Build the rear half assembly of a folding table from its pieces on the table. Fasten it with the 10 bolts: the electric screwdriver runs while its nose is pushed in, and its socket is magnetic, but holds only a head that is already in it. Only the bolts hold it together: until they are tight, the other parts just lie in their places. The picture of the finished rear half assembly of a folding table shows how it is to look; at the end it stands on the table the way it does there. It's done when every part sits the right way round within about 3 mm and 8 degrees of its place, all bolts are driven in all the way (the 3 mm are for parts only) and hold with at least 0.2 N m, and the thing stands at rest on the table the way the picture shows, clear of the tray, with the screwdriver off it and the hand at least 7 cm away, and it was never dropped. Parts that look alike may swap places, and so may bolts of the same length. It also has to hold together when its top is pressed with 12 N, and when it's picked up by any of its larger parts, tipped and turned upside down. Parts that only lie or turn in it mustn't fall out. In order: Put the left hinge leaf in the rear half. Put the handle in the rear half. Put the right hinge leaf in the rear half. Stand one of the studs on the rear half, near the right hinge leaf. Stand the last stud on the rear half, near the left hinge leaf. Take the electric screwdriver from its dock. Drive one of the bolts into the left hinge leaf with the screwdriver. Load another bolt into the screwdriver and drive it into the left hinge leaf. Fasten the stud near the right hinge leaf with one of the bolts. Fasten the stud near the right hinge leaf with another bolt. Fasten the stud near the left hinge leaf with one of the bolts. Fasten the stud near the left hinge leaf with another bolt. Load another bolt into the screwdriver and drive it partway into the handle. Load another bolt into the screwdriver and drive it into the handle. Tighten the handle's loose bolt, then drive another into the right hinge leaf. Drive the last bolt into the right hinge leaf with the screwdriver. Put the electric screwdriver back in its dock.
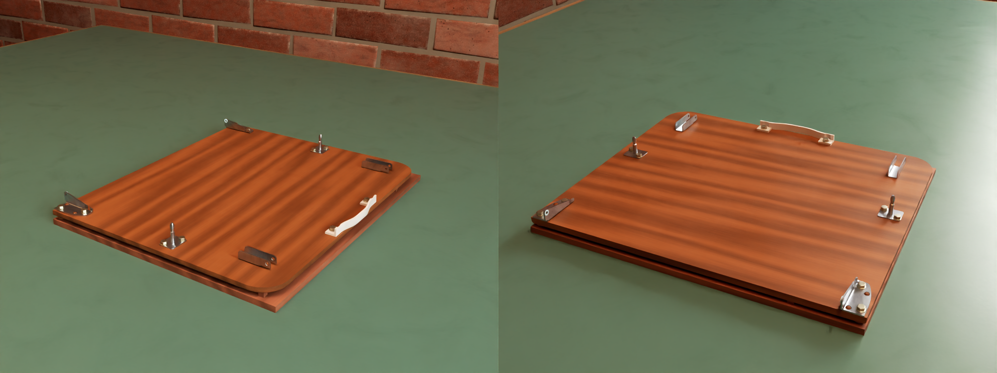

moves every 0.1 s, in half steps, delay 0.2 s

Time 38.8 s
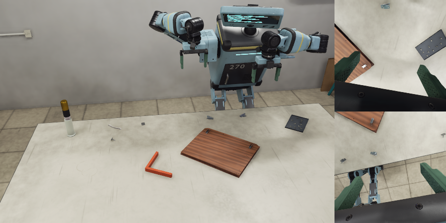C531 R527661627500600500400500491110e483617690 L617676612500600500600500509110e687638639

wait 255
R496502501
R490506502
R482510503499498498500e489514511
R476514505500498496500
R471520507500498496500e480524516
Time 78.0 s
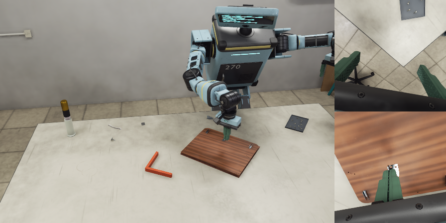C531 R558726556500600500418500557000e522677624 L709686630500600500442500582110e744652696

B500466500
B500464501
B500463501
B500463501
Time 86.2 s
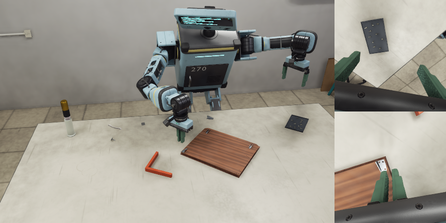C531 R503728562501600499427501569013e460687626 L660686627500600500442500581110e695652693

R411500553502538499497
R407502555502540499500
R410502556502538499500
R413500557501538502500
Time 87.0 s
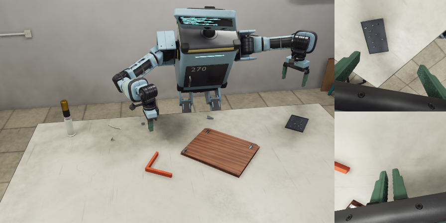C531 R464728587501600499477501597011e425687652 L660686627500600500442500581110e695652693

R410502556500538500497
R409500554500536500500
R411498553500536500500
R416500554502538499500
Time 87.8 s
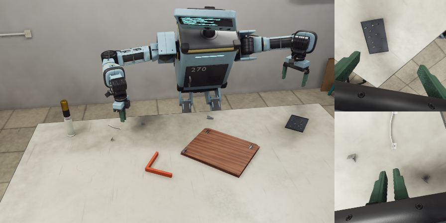C531 R425728611501600499534500594013e407665686 L660686627500600500442500581110e695652693

R448534531500520500497
R476536511500510500500
R496526500
R500512500
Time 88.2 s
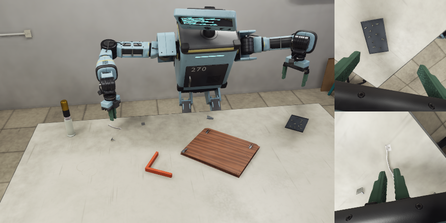C531 R414735618501600499549500587015e407657692 L660686627500600500442500581110e695652693

hold
hold
hold
hold
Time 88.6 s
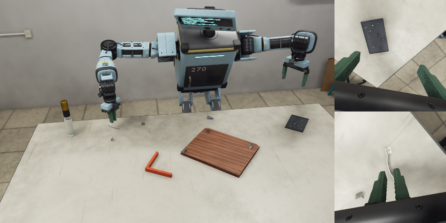C531 R414736618501600499549500587015e406658692 L660686627500600500442500581110e695652693

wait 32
R501504497
R500514496
R500526494
R501538497
R503540501501500502500
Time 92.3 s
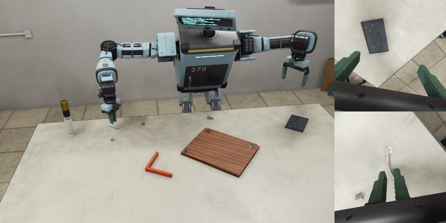C531 R414739617501600499549500587015e406659691 L660686627500600500442500581110e695652693

R501530502
R500518500
R499508498
hold
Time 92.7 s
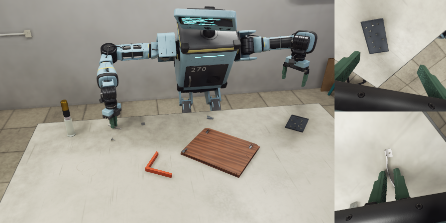C531 R414745617500600500549500587015e407662689 L660686627500600500442500581110e695652693

hold
R500500500500500500485
hold
hold
hold
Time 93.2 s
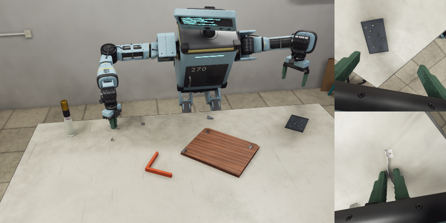C531 R414746617500600500549500587002e407662689 L660686627500600500442500581110e695652693

hold
hold
R500500500
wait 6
R502492499
R503474501
R513452499500494500500
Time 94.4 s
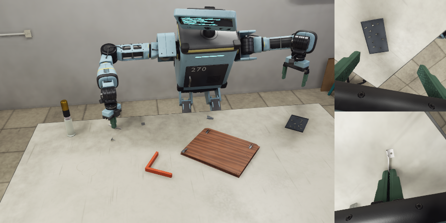C531 R414745617500600500549500587002e407662689 L660686627500600500442500581110e695652693

R530436495502482499500
R556438489502468499500
R582462484500456500500
R601484483500448500500
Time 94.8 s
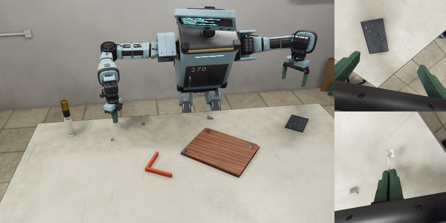C531 R423732616500600500533500594002e407660690 L660686627500600500442500581110e695652693

R609496484502444499500
R612498485500444500500e514558447
R612500485499446498500
R609498484499446498500
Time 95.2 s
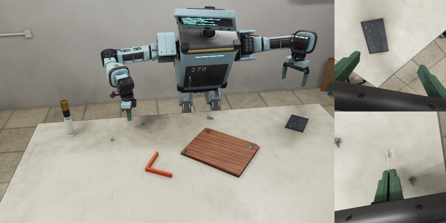C531 R444731613500600500497500600002e408671681 L660686627500600500442500581110e695652693

R608498484502444499500
R608496484500444500500e543552423
R604498486500446500500
R602498487500446500500
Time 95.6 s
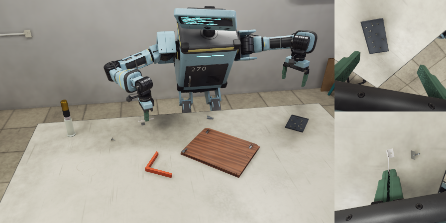C531 R471730609500600500452500587002e416684666 L660687627500600500442500582110e695652693

R604500486500444500500
R606502487500446500500e566522427
R608500486500446500500e566502427
R608498484499444498500e566486427
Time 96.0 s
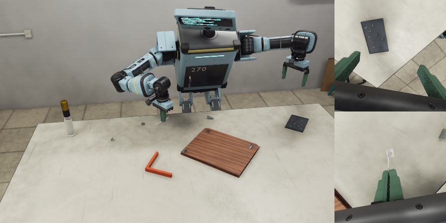C531 R494730606500600500420499560002e429692649 L660686627500600500442500581110e695652693

R604498486499444498500
R604496486500446500500e577488438
R606498487500446500500e582476441
R606498485499446498500
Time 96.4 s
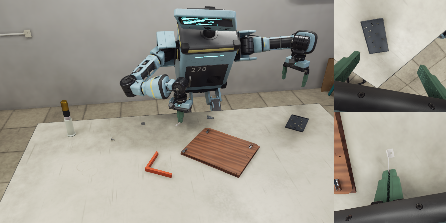C531 R517729602499600500402499522002e445689634 L660686627500600500442500581110e695652693

R606498485499446498500
R605496483500444500500
R605498483500444500500
R605498483499446498500e597482474
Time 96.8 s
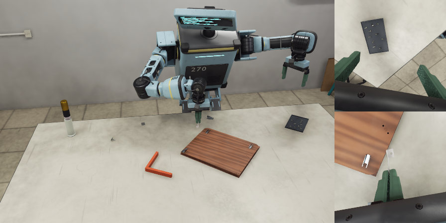C531 R537729600500600500401500485002e466687624 L660686627500600500442500581110e695652693

R607498483499446498500
R606496481499444498500
R606496481499444498500
R602498482497448499500
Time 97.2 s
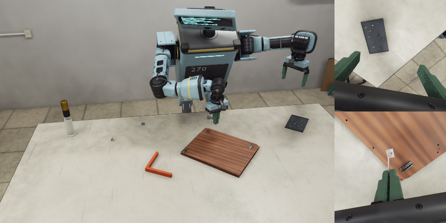C531 R563729595500600501419500441002e488683619 L660686627500600500442500581110e695652693

R597506484497450499500
R576518490499462498500
R539530496500480500500
R513530499
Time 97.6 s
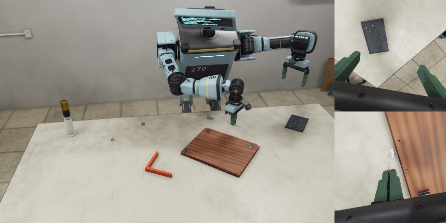C531 R582731592500600500442500419002e510680621 L660686627500600500442500581110e695652693

R500518500
R498504501499500498500
hold
hold
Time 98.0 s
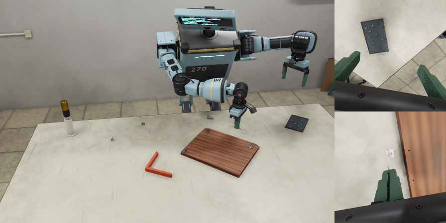C531 R582734592501600500443500418002e511682622 L660686627500600500442500582110e695652693

hold
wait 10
R493506494
R486514486
R474520478498498501500e483500496
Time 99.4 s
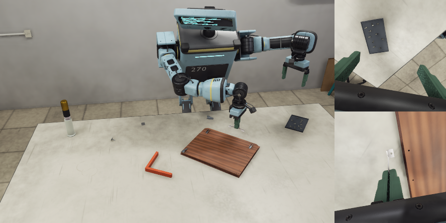C531 R581735592501600500443500418002e511682622 L660686627500600500442500581110e695652693

R465522475
R471522481500498500500
R486524491
R497516497
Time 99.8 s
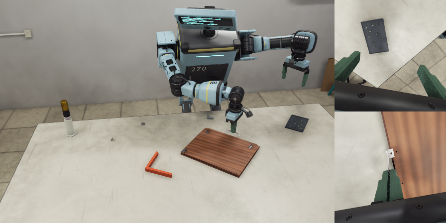C531 R575740587500600500444500417002e506684621 L660686627500600500442500581110e695652693

hold
R500500500
hold
hold
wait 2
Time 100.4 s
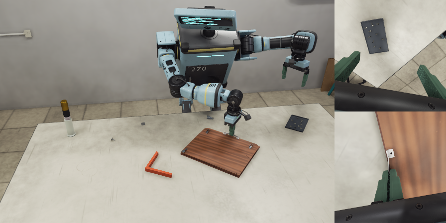C531 R575741587500600500444500417002e506685622 L660686627500600500442500581110e695652693

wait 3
R499502498
R499504498
R500504500
R500504500
R499504498
hold
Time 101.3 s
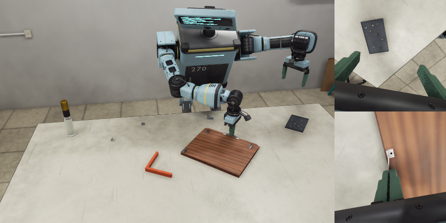C531 R575742587500600500444500417002e506685622 L660686627500600500442500581110e695652693

hold
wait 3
Re503528507
hold
R501504502500500500514
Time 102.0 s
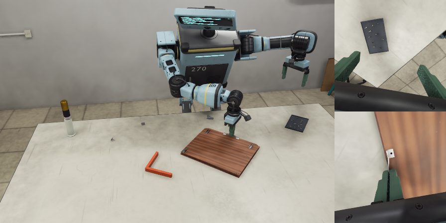C531 R575742586500600500444500417002e507687622 L660686627500600500442500581110e695652693

R500504500500500500509
hold
R500500500
R500496500
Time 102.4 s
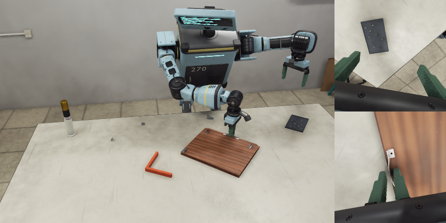C531 R575742586500600500444500417011e507688623 L660686627500600500442500581110e695652693

R500482500
R498466501
R499452503
R501448504
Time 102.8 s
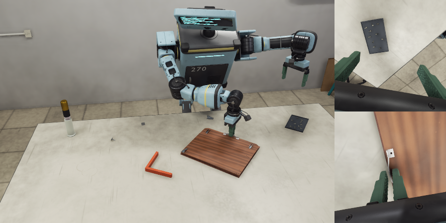C531 R575740586500600500444500417011e507687622 L660686627500600500442500581110e695652693

R501456502
R500470500
R500486500
hold
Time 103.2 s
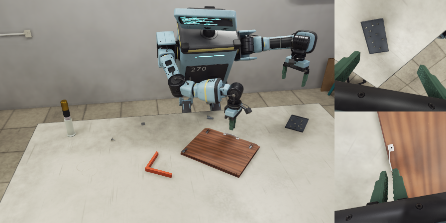C531 R575729587500600499444500417011e506683621 L660686627500600500442500581110e695652693

R500500500
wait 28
L498502501500500500496
L484506502500504500500
L465514503500510500491
